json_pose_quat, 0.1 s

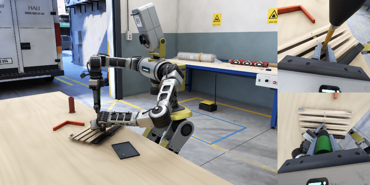R 422 33 958, 1 1 -100, -50 -87 -1, 37. L 423 37 795, 0 -83 -55, -100 0 0, 18. Base. Camera 666 1271 1306, -36 -90 -24, -93 37 -1
{"right": {"position": [0.422, 0.033, 0.958], "rotation": [0.006, -0.966, 0.258, -0.002], "gripper": 0.037}, "left": {"position": [0.423, 0.037, 0.795], "rotation": [0.333, 0.622, -0.623, 0.336], "gripper": 0.018}, "base": [0.000, 0.000, 0.000]}

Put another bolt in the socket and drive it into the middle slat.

{"right": {"position": [0.422, 0.033, 0.953], "rotation": [0.003, -0.966, 0.258, -0.002], "gripper": 0.000}, "left": {"position": [0.423, 0.038, 0.791], "rotation": [0.333, 0.624, -0.624, 0.332]}}
